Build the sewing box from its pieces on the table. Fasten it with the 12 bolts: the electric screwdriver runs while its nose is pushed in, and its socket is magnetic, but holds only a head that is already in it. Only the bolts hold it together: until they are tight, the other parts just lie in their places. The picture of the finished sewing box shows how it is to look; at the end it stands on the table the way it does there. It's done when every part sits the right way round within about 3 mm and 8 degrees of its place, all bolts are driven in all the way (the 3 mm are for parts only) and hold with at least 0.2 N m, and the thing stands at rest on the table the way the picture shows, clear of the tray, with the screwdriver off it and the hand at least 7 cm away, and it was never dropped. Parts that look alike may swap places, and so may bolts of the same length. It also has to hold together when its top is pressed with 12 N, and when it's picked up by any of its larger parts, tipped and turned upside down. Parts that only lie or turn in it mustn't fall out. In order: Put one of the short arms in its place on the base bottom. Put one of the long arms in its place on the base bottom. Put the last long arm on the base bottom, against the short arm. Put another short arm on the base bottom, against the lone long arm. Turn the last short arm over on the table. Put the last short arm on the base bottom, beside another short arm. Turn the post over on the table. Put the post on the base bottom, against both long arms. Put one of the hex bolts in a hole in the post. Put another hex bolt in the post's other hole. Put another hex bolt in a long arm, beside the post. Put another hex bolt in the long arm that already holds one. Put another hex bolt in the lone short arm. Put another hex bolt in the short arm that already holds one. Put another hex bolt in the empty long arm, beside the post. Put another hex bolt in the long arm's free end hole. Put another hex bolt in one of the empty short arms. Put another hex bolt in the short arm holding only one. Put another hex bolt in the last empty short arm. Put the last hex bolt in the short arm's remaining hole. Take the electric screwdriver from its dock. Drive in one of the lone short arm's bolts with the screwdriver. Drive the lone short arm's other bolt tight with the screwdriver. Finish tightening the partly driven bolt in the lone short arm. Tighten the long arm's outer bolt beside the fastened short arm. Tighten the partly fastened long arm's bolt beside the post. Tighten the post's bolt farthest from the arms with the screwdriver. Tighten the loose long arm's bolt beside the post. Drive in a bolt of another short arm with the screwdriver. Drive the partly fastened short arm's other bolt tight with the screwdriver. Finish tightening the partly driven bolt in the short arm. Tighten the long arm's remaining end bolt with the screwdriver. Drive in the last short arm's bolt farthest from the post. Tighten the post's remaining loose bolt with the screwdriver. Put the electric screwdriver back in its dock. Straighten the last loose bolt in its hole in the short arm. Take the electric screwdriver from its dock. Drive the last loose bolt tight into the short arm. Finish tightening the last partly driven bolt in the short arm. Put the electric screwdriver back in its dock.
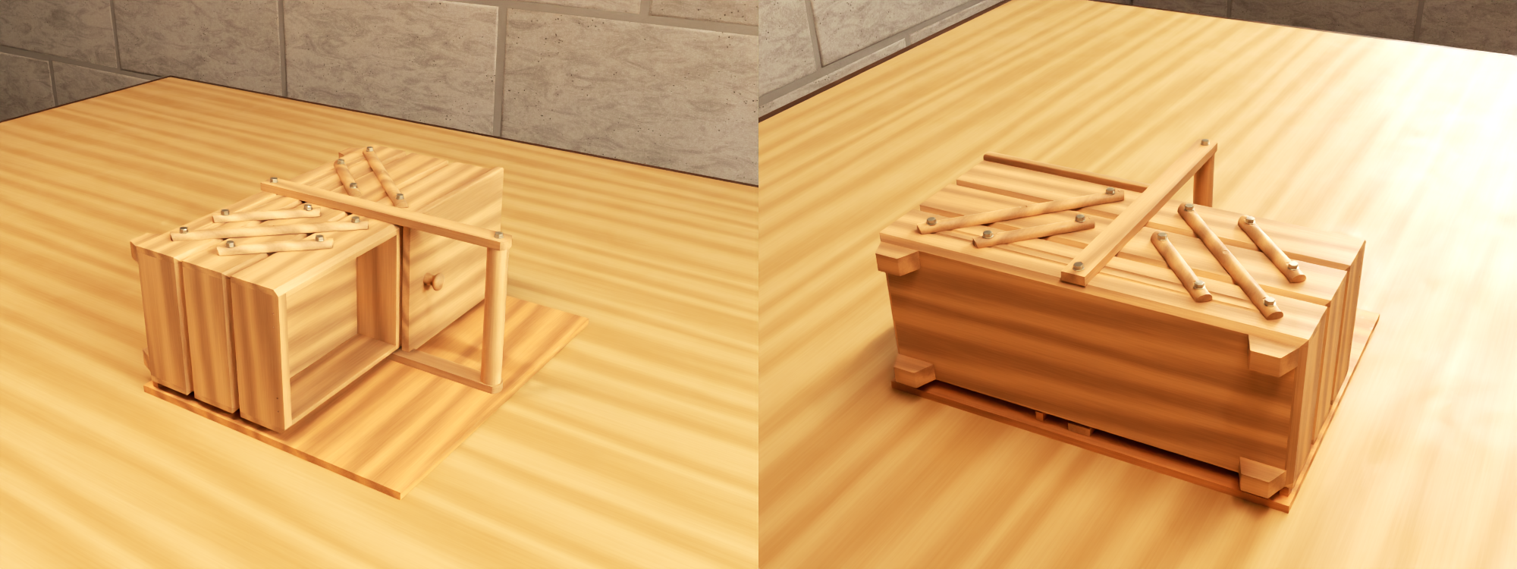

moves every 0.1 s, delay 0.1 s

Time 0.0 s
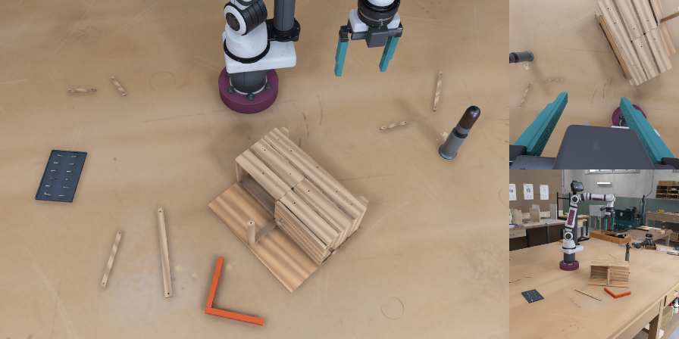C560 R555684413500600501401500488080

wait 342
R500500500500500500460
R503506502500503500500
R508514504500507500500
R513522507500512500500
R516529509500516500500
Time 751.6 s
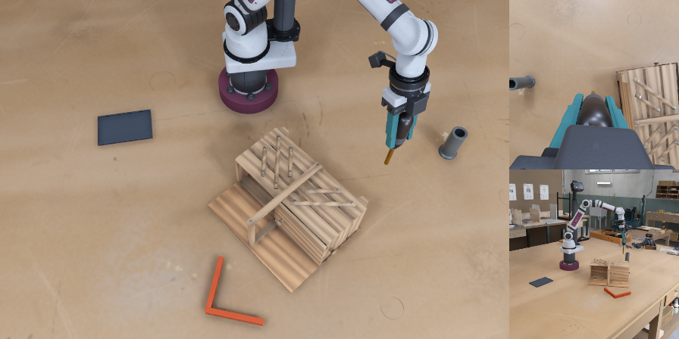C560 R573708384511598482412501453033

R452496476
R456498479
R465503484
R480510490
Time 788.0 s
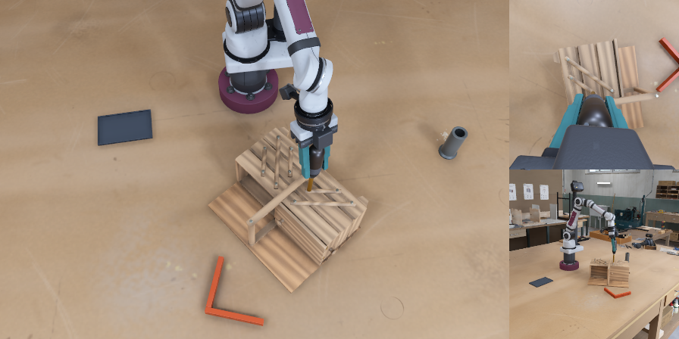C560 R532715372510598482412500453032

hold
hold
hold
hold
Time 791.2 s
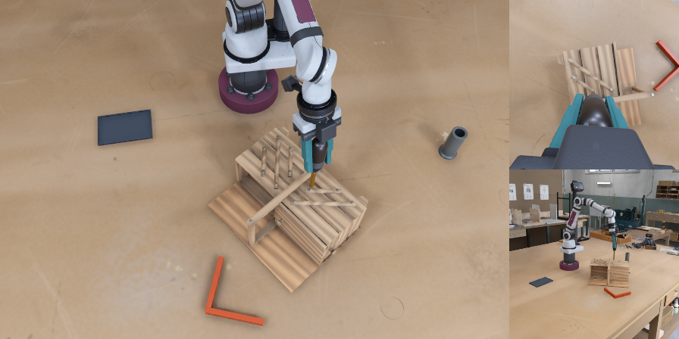C560 R535708372510598482412500453032

R533500499
R530503499
R521507499
R511508499
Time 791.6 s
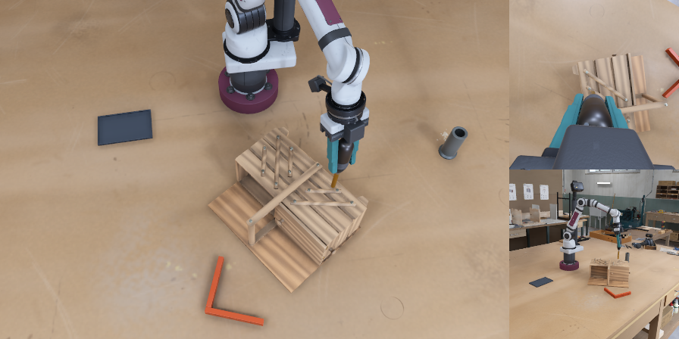C560 R547710371509598482412500453032

hold
hold
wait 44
R500500500
R500502500
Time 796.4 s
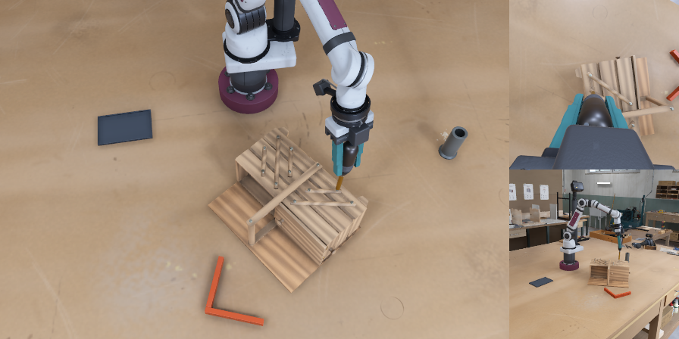C560 R548711371510598482412500453032

R500505500
R500506500
R500506501
R500507500
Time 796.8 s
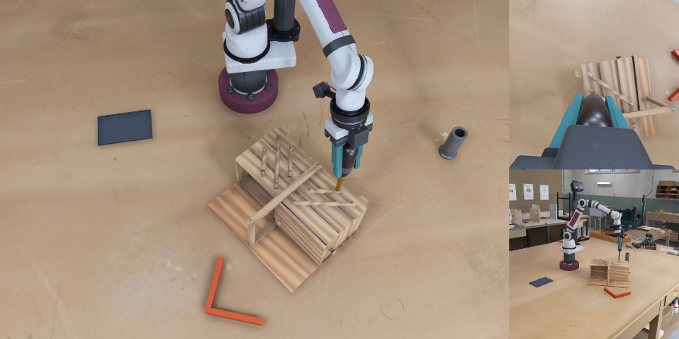C560 R548713371510598482412500453032

R500506500
hold
R500504500
R500505500
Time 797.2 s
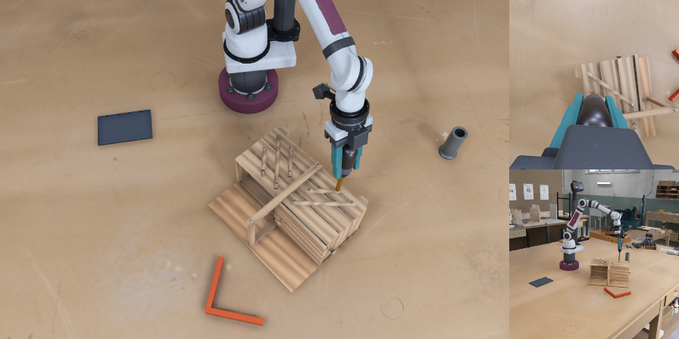C560 R548714371510598482412500453032

R500506500
hold
hold
hold
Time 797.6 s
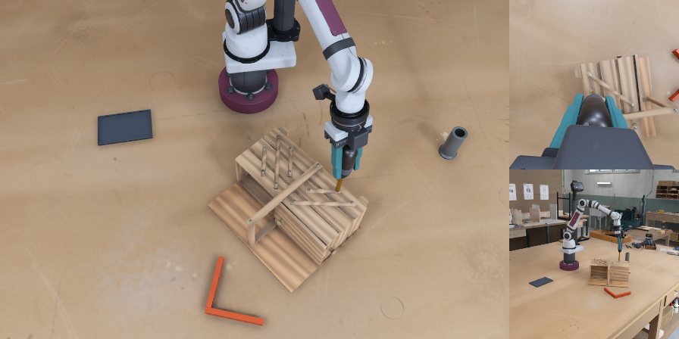C560 R548715371510598482412500453032

R500504500
R500505500
hold
hold
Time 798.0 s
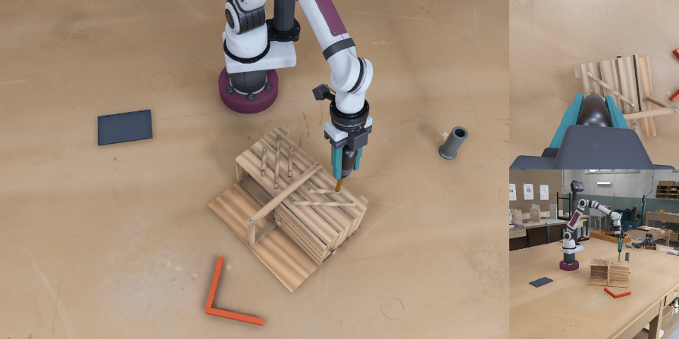C560 R548715371510598482412500453032

R500506500
hold
R500505500
hold
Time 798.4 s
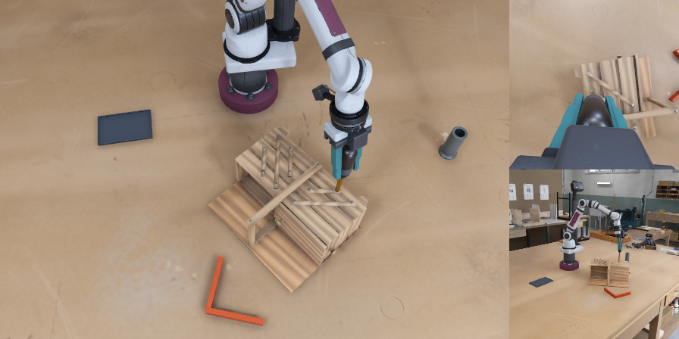C560 R548715371510598482412500453032

hold
hold
hold
R500506500
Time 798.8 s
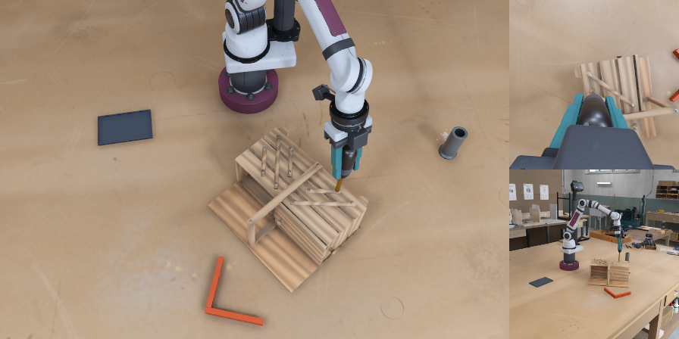C560 R548715371510598482412500453032

hold
R500505500
hold
hold
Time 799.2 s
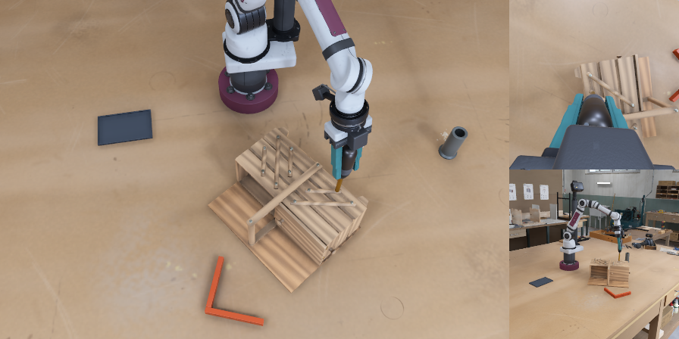C560 R548715371510598482412500453032

hold
R500506500
hold
hold
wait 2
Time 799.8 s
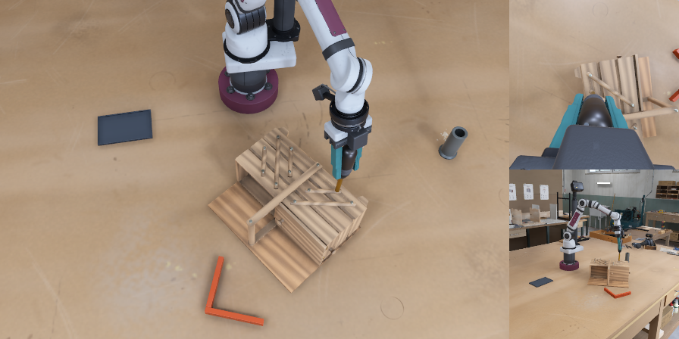C560 R548715371510598482412500453032

hold
hold
hold
hold
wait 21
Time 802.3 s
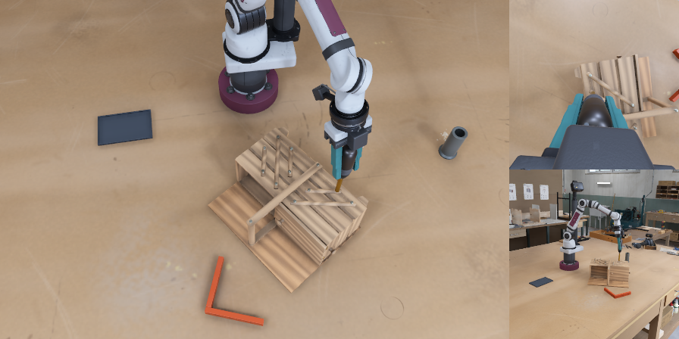C560 R548715371510598482412500453032

R500499500
R500484500
R503477495501500499500
R509485485502500497500
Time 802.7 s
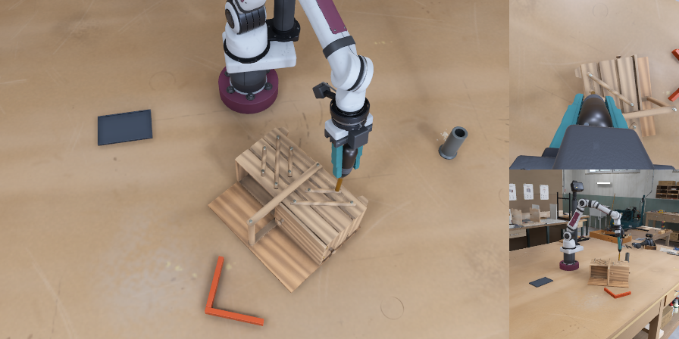C560 R548710371510598482412500453032

R513498479502500495500
R512506480501500495500
R508507486500500497500
R504503493
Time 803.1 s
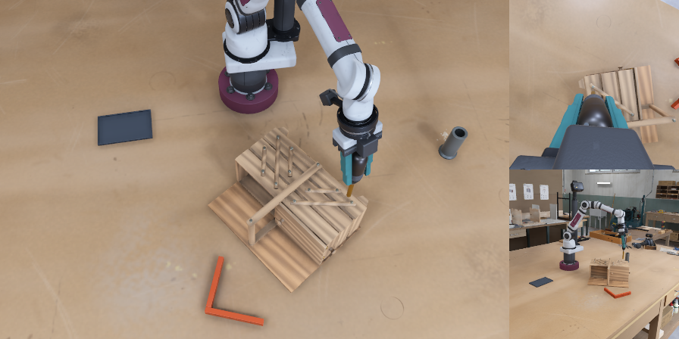C560 R553710363516598485412507453032

hold
hold
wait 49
R500500500
R500502500
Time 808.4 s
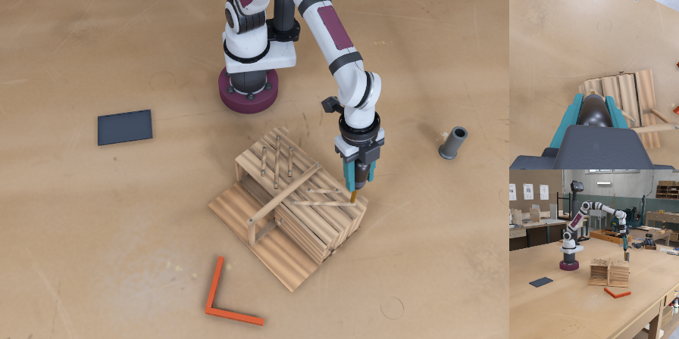C560 R554711362516598485412507453032

R500504500
R500504500
R500504500
R500505501
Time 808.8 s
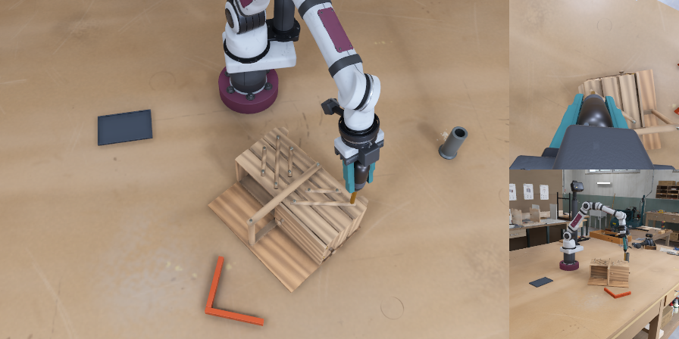C560 R554712362516598485412507453032

hold
hold
hold
R501504500
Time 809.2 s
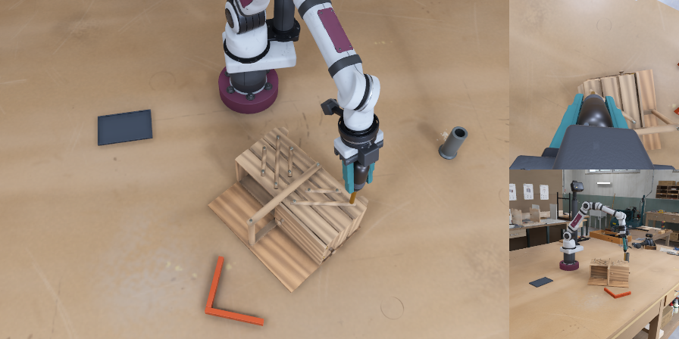C560 R554713362516598485412507453032

hold
hold
R500503500
R500504500
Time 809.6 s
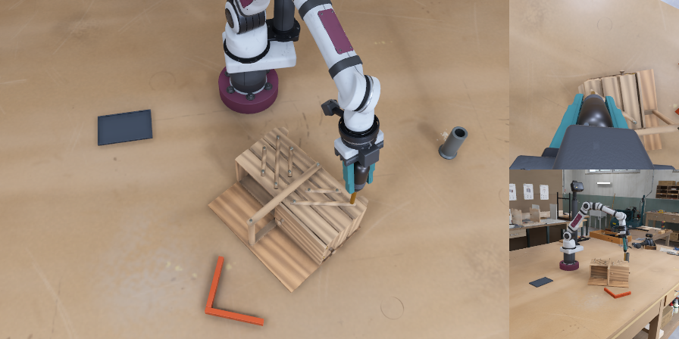C560 R554713362516598485412507453032

hold
hold
R500504500
hold
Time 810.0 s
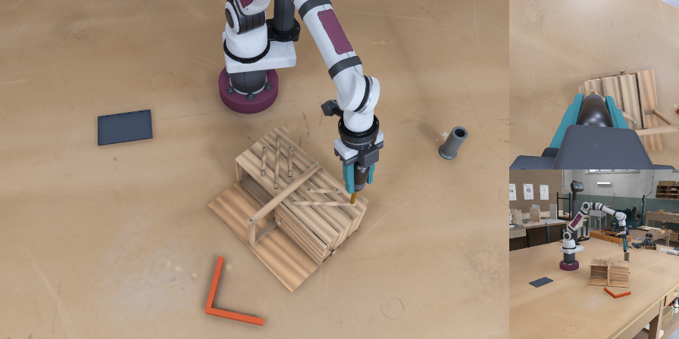C560 R554713362516598485412507453032

hold
hold
hold
R500504500
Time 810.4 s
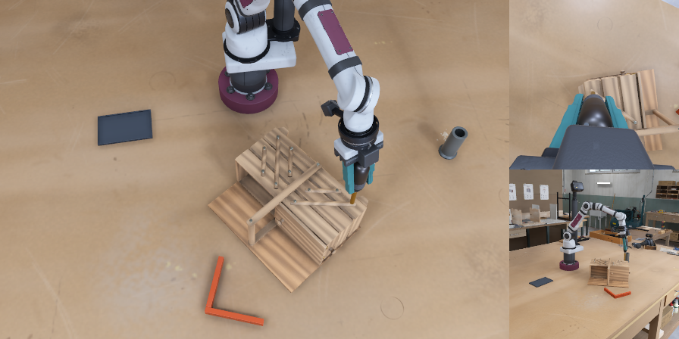C560 R554714362516597485412507453032

hold
hold
hold
R500504500
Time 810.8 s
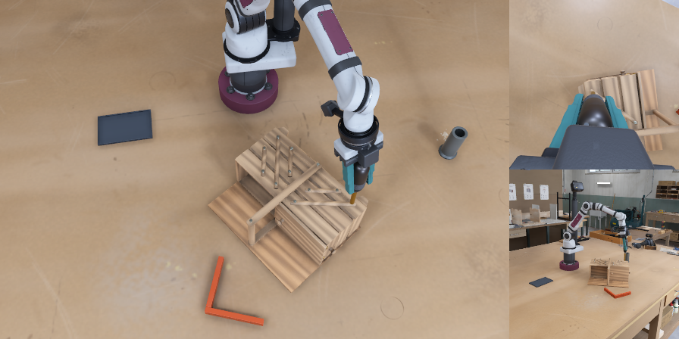C560 R554714362516597485412507453032

hold
hold
hold
hold
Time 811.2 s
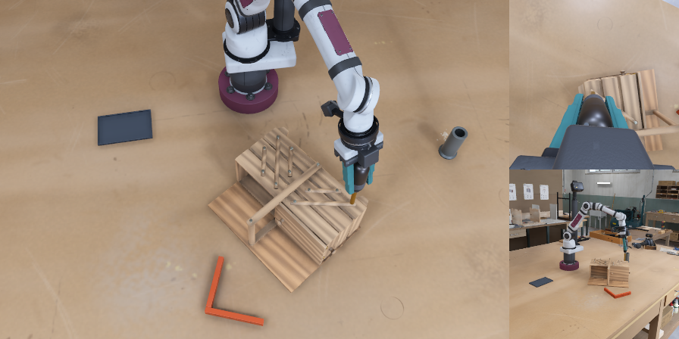C560 R554714362516597485412507453032

hold
hold
hold
hold
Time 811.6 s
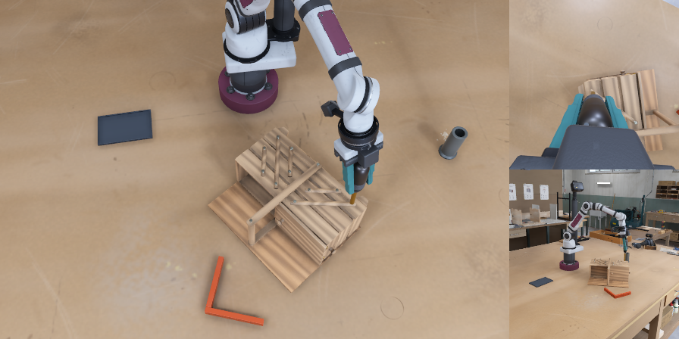C560 R554714362516597485412507453032

hold
hold
R501504500
R502505501500500501500
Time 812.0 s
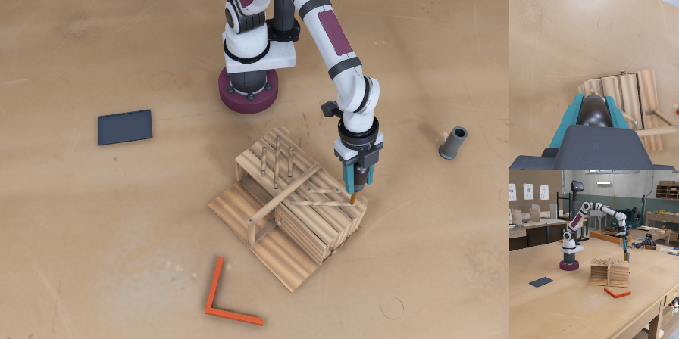C560 R554714362516598485412507453032

R502505501499500502500
R503505502499500503500
R503505502499500503500
R503506501499500502500
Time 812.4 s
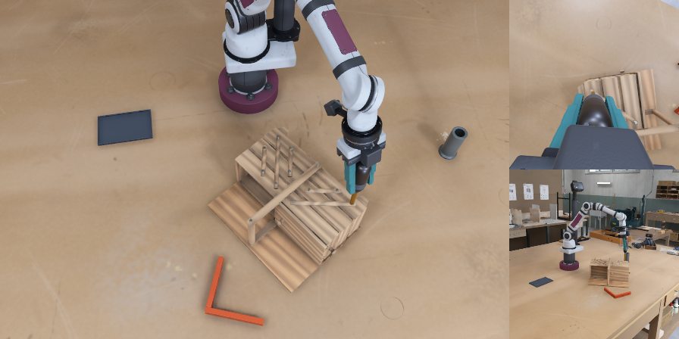C560 R555715363513598483412504453032

R502506501499500501500
hold
hold
R500507500
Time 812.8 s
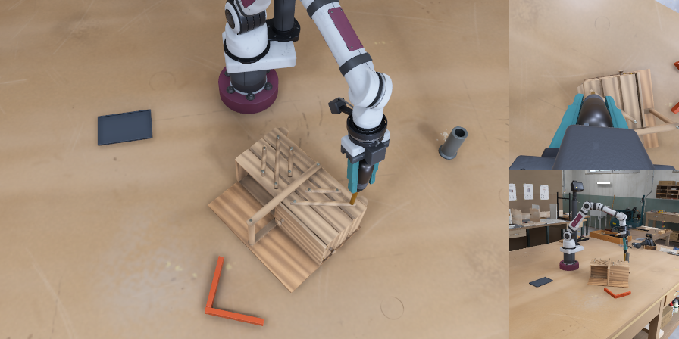C560 R555715363510598482412500453032

hold
hold
hold
hold
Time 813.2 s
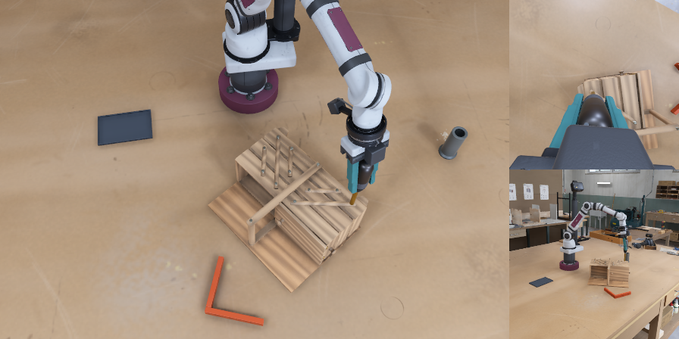C560 R555715363511598482412501452032

R501507500
hold
hold
hold
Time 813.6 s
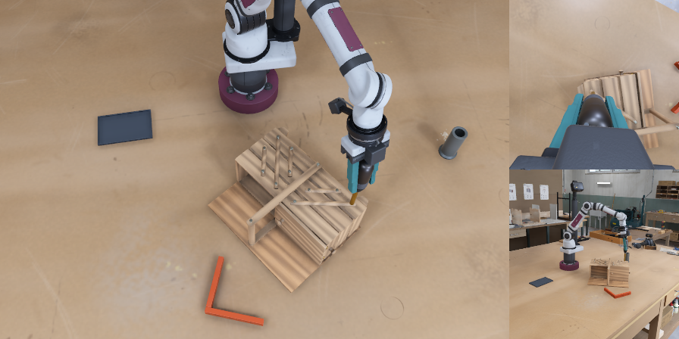C560 R556715363510598482412500453032

hold
R500508500
hold
R500507500
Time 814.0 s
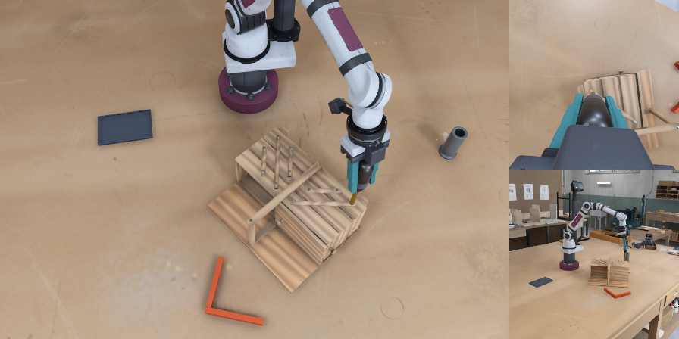C560 R555715363511598482412501453032

hold
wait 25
R501500500
R500485500
R495478499501500500500
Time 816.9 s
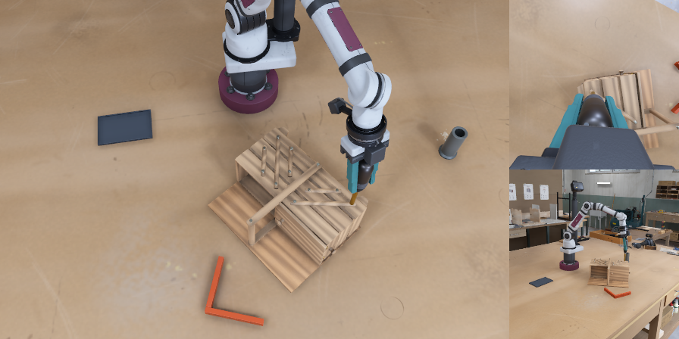C560 R556714363510598482412501453032

R483485499502500500500
R470495498503500499500
R457500498504500499500
R450501498505500499500
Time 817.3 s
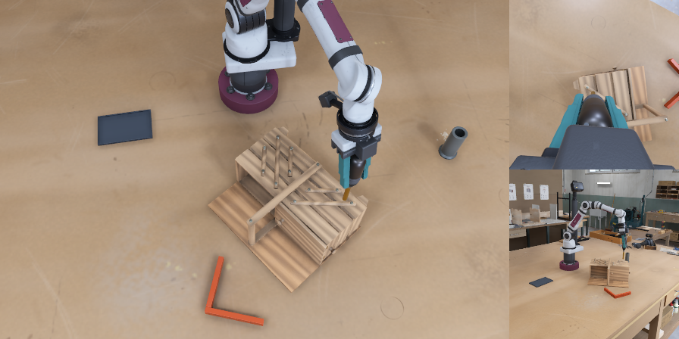C560 R546709362512598485412504453032

R448501498505500499500
R454503498505500500500
R468506499
R482506499502500501500
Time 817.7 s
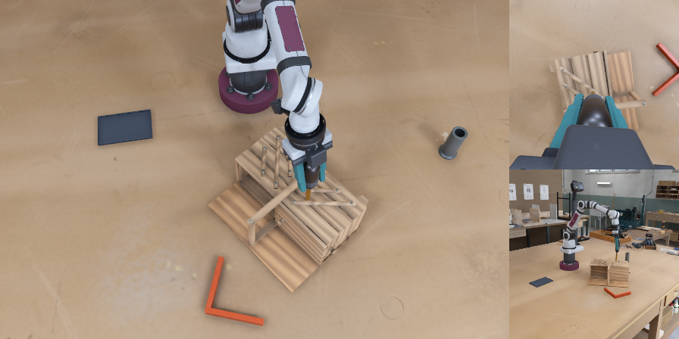C560 R526710361515599492412509453032

R493503499
R498501500
hold
R500499500
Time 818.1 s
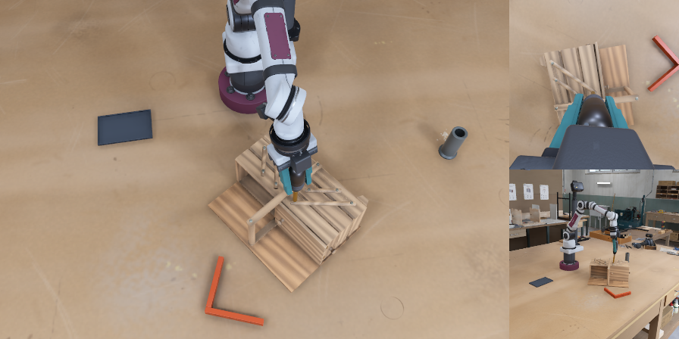C560 R523712361514599493412509453032

hold
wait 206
R500501500
R500503500
R500504501
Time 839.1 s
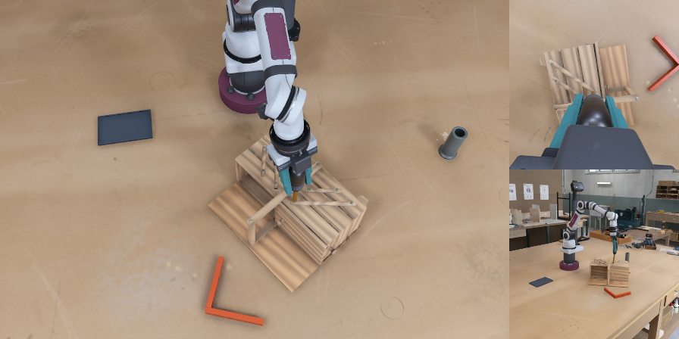C560 R523712361514599493412509453032

R500504501
hold
R500503501
R500503501
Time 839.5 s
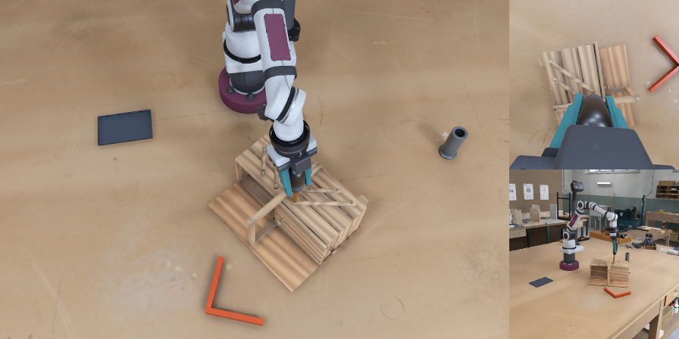C560 R523713361514599493412509453032

R500504501
hold
hold
hold
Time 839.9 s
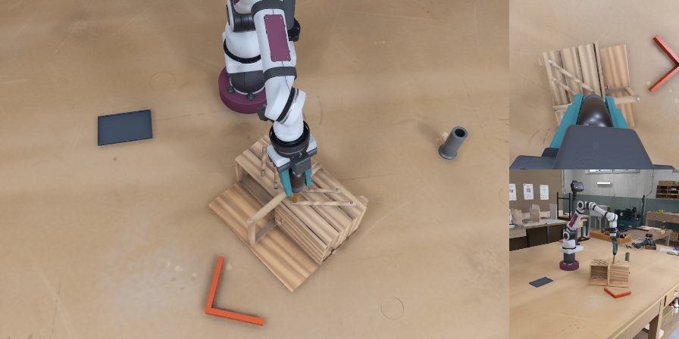C560 R523713361514599493412509453032

R500503501
R500504501
hold
hold
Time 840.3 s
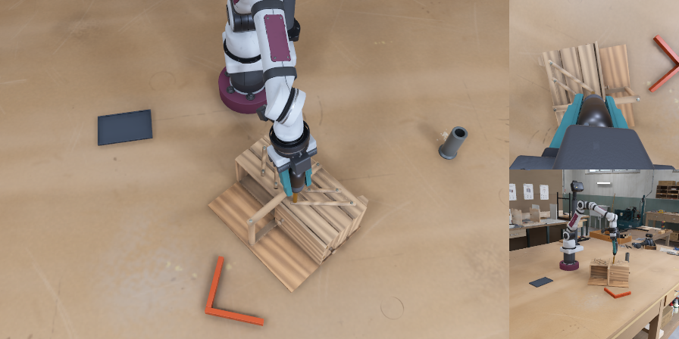C560 R523714362514599493412509453032

R500504500
hold
hold
R500504501
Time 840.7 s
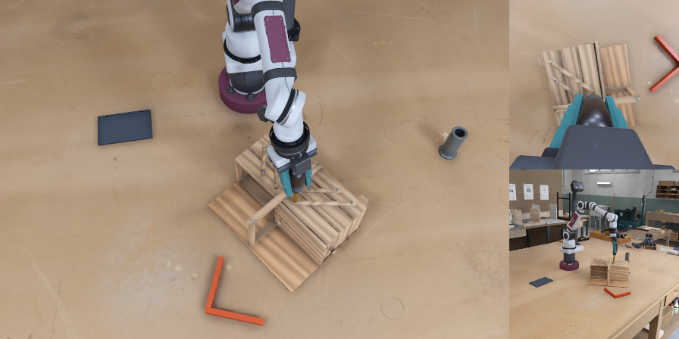C560 R523714362514599493412509453032

hold
hold
hold
R500504501
